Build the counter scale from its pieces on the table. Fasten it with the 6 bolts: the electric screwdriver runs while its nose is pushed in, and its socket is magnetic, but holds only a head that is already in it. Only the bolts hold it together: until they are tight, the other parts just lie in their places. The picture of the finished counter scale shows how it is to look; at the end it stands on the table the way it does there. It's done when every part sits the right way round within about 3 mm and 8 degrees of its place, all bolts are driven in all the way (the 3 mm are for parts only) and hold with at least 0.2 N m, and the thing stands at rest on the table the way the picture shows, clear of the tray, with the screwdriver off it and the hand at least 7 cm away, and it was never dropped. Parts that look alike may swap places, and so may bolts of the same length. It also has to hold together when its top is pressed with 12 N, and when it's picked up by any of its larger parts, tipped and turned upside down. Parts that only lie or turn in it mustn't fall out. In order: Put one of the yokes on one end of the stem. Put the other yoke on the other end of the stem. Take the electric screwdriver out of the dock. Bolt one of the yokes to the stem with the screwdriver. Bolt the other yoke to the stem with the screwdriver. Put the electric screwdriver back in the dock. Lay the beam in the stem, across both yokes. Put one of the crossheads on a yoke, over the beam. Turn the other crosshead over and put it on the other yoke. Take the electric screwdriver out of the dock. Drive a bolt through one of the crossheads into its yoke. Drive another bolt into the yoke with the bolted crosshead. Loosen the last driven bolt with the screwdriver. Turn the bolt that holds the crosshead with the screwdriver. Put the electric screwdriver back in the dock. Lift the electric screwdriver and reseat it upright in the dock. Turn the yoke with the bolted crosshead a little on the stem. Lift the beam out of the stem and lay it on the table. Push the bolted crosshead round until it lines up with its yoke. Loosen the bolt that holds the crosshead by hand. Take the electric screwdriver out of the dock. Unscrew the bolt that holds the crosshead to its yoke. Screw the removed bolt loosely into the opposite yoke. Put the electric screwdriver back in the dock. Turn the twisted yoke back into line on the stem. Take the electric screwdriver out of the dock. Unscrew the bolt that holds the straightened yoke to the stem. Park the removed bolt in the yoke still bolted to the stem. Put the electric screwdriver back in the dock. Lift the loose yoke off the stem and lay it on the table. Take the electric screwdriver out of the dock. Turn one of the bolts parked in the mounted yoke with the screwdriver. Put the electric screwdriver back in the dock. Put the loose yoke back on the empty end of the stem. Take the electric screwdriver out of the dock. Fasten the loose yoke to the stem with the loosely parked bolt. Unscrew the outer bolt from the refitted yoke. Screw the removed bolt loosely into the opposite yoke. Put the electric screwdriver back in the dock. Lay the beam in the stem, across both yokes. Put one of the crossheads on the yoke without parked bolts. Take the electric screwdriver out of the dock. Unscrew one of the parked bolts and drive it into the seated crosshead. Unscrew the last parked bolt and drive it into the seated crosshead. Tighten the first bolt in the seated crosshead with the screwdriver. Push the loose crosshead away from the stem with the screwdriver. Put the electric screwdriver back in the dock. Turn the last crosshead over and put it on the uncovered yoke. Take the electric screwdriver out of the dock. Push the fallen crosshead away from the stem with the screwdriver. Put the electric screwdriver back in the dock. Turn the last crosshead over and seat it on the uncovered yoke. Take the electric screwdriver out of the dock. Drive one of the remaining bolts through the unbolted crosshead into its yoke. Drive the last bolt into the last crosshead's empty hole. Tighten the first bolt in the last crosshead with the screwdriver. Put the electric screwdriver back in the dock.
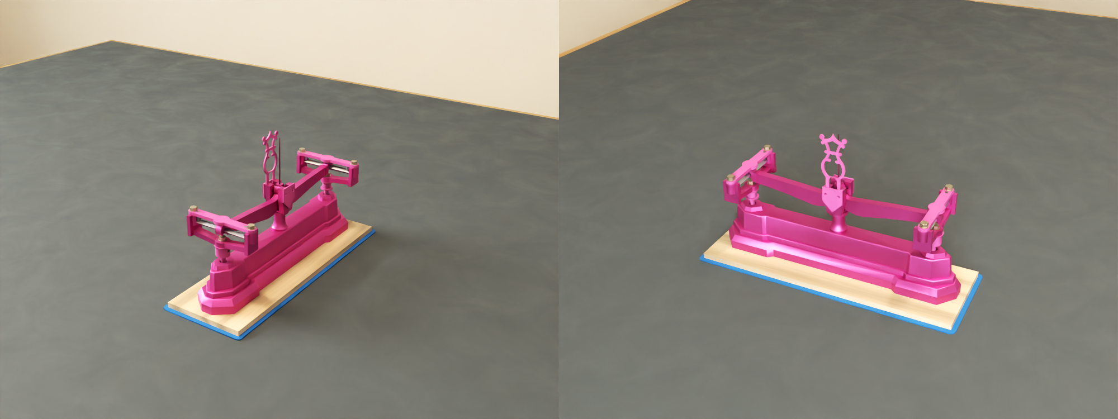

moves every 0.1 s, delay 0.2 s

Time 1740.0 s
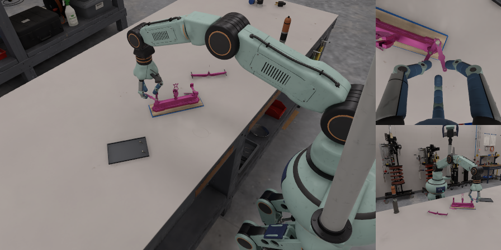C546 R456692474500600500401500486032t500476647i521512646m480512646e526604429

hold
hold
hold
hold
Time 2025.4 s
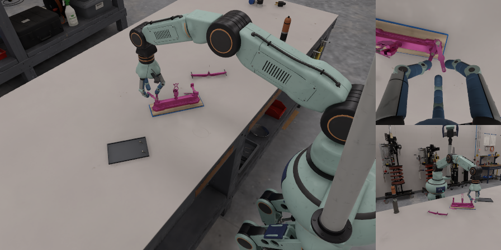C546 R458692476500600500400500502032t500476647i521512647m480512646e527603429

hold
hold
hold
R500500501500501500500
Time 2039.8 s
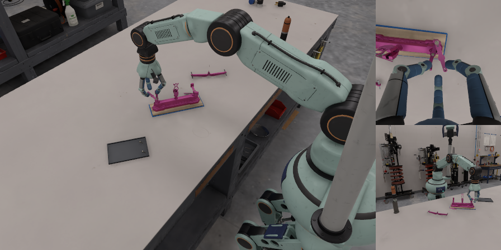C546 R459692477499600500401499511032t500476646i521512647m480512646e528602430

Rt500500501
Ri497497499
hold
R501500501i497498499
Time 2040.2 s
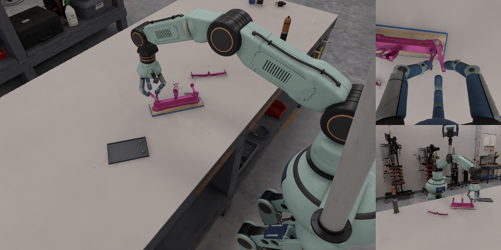C546 R459692477500600500401500511030t500476646i519511646m480512646e528602430

R502500501500501500500i498498499
hold
R501500501500501499500t500499500
hold
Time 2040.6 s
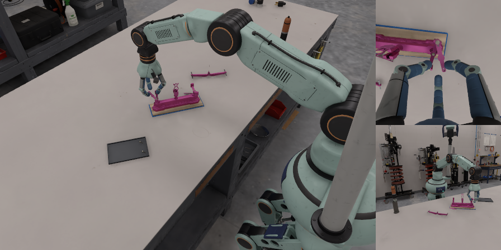C546 R460692477499600500401499512031t500476647i520512646m480512646e528602430

hold
Rt500500499i497497499
hold
Rt500501500
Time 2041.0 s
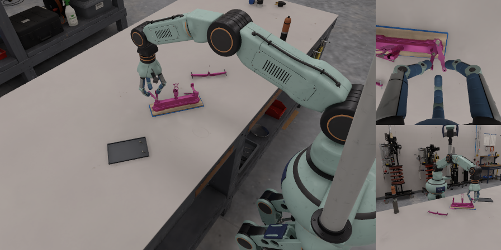C546 R460692477500600500401500513032t500475647i520512646m480512646e528602430

Ri497497499
hold
hold
hold
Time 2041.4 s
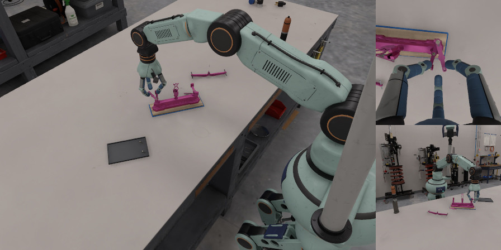C546 R460692477500600500401500513032t500476647i521512647m480512646e528602430

hold
hold
hold
hold
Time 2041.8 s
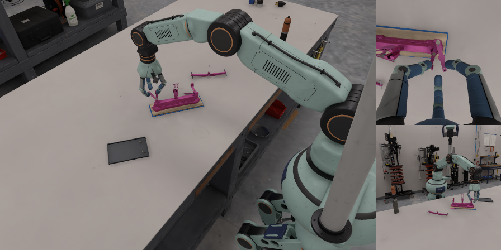C546 R460692477500600500401500513032t500476647i521512647m480512646e528602430

hold
hold
hold
hold
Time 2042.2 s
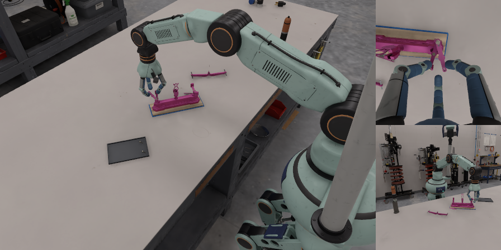C546 R460692477500600500401500513032t500476647i521512647m480512646e528602430

Ri498498499
hold
hold
hold
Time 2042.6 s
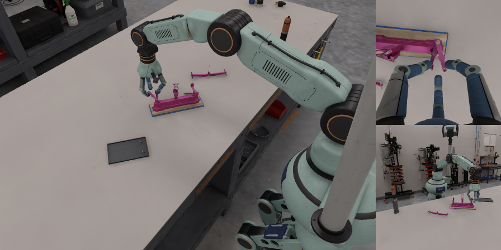C546 R460692477500600500401500513032t500476647i521512647m480512646e528602430

hold
hold
hold
hold
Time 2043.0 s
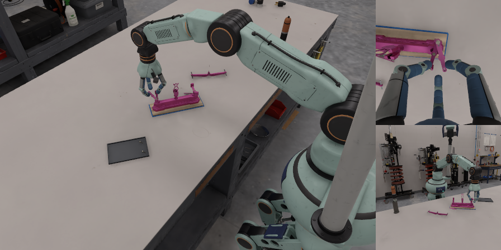C546 R460692477500600500401500513032t500476647i521512647m480512646e528602430

hold
hold
hold
hold
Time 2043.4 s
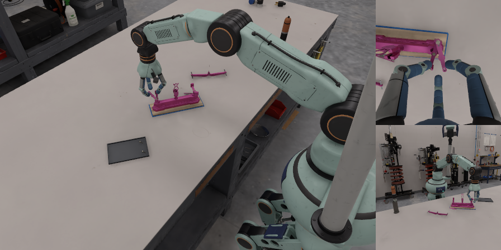C546 R460692477500600500401500513032t500476647i521512647m480512646e528602430

hold
hold
hold
hold
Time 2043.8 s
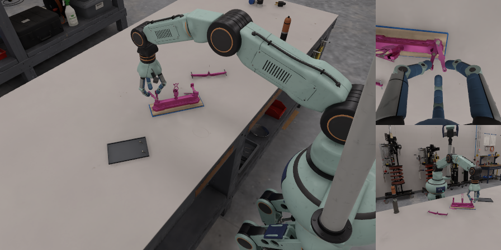C546 R460692477500600500401500513032t500476647i521512647m480512646e528602430

hold
hold
hold
hold
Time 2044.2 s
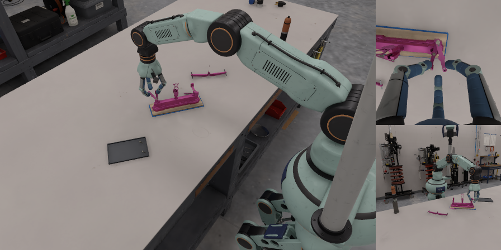C546 R460692477500600500401500513032t500476647i521512647m480512646e528602430

hold
hold
hold
hold
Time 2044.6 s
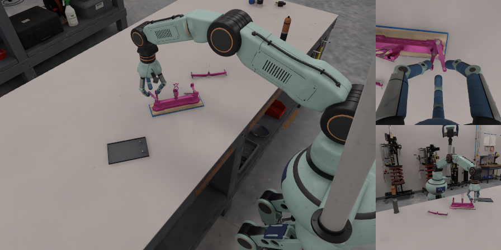C546 R460692477500600500401500513032t500476647i521512647m480512646e528602430

hold
hold
hold
hold
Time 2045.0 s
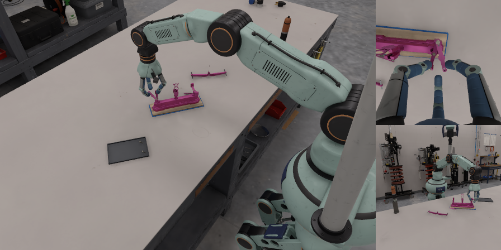C546 R460692477500600500401500513032t500476647i521512647m480512646e528602430

hold
hold
hold
hold
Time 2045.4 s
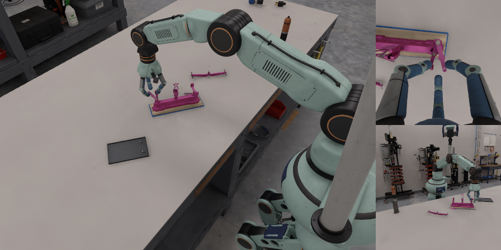C546 R460692477500600500401500513032t500476647i521512647m480512646e528602430

hold
hold
hold
hold
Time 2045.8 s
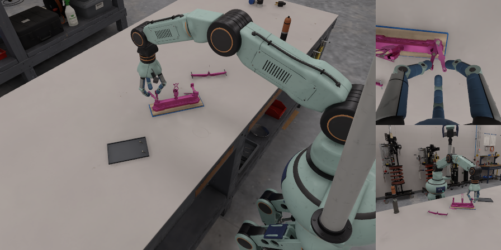C546 R460692477500600500401500513032t500476647i521512647m480512646e528602430

hold
hold
hold
hold
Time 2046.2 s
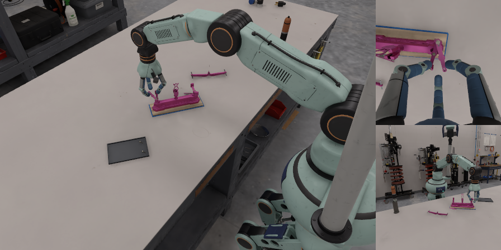C546 R460692477500600500401500513032t500476647i521512647m480512646e528602430

hold
hold
R499501500500497500500
R498501499500494500500
